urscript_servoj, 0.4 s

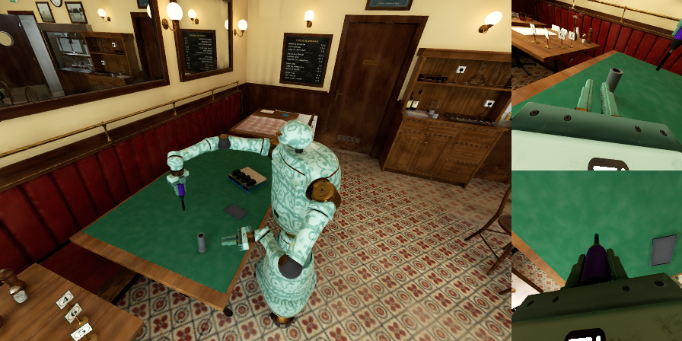R joints 106 25 -112 49 -102 98 -129, 636 -274 242, 0 0 -100, -87 -50 0, 37. L joints 61 30 -112 113 -13 -96 -42, 470 56 122, 95 -26 -15, -26 -97 0, 15. Torso joints 329. Base. Camera 627 787 996, -33 -79 -52, -93 36 4
servoj([1.8568, 0.4366, -1.9615, 0.8520, -1.7761, 1.7176, -2.2554]) # right
rq_move(170) # right
servoj([1.0600, 0.5245, -1.9517, 1.9663, -0.2239, -1.6804, -0.7402]) # left
rq_move(220) # left
set_torso([0.329])
set_base([0.000, 0.000, 0.0000])

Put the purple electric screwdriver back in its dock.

servoj([1.8600, 0.4408, -1.9605, 0.8601, -1.7767, 1.7171, -2.2513]) # right
rq_move(192) # right
servoj([1.0585, 0.5246, -1.9511, 1.9672, -0.2243, -1.6829, -0.7399]) # left
set_base([0.001, 0.002, 0.0334])
